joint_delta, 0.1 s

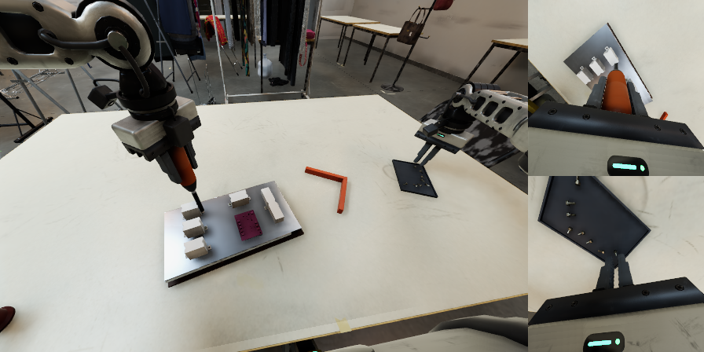R joints 83 55 -91 30 -86 83 -140, 484 -597 33, 0 0 -100, 91 42 0, 9. L joints 117 35 -104 110 -69 84 -53, 388 108 181, 1 0 -100, 82 -57 1, 34. Torso joints 307. Base. Head -8 46. Camera 119 -12 421, 69 -10 -72, -15 -99 0

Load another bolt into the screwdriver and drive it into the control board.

R491516500539501491523501 L494501496503494494502466
